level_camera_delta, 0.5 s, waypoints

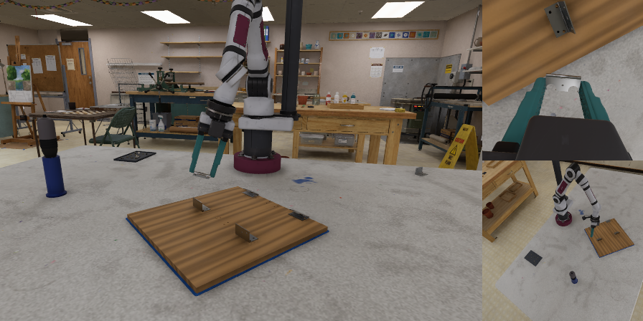R -92 211 702, -29 96 4, -95 -28 -16, 41. Camera 295, 0 26 97, 100 -2 0

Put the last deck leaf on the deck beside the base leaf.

R553508482519429516496
